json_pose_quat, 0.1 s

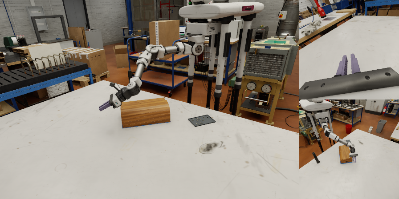R 1043 62 159, 82 -36 -45, -40 -92 0, 12. Base. Camera 1309 1057 661, -47 -77 -42, -84 54 -5
{"arm": {"position": [1.043, 0.062, 0.159], "rotation": [0.108, 0.834, -0.173, 0.513], "gripper": 0.012}, "base": [0.000, 0.000, 0.000]}

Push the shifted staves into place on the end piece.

{"arm": {"position": [1.031, 0.053, 0.157], "rotation": [0.102, 0.854, -0.176, 0.480], "gripper": 0.027}}
